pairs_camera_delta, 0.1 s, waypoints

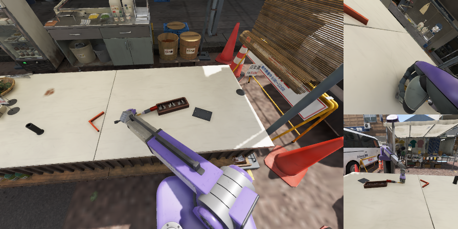R -324 30 1085, 5 51 86, -25 -83 51, 0, tips 18 43 103, 20 54 102, 7 33 74, -8 30 67, -17 31 60. Base. Head -5 54. Camera 1653, 0 -59 -81

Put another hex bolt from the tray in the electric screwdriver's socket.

position x=+2 y=-1 z=+1 rotation rx=-0.1 ry=-1.5 rz=-2.2 thumb thumb_x=+0 thumb_y=+3 thumb_z=-2 index index_x=+1 index_y=-2 index_z=-2 middle middle_x=+0 middle_y=+0 middle_z=-1 ring ring_x=-1 ring_y=+0 ring_z=-1 little little_x=+1 little_y=+0 little_z=+0 | base forward=+0 left=-1 turn_left=+0.0
